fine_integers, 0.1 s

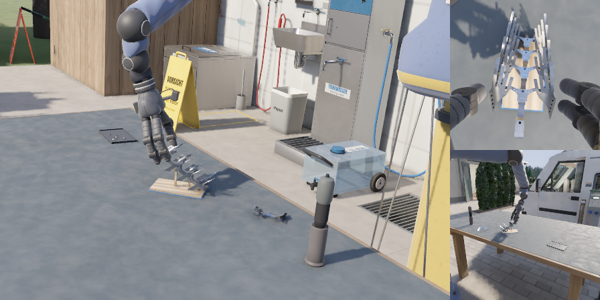R 577 -627 119, -23 29 -93, 82 57 -2, 94, tips 0 -62 177, 15 54 178, -15 56 178. Base. Camera 1582 558 657, -69 -65 -32, -71 70 8
57729,-62666,11857,-12962,-24648,-2223,9409,0,-6175,17658,1517,5370,17800,-1517,5598,17808,0,0,0

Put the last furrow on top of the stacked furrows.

57738,-62672,11871,-12965,-24648,-2225,10390,0,-6375,17658,1517,6230,17777,-1517,6267,17790,-1,-3,1
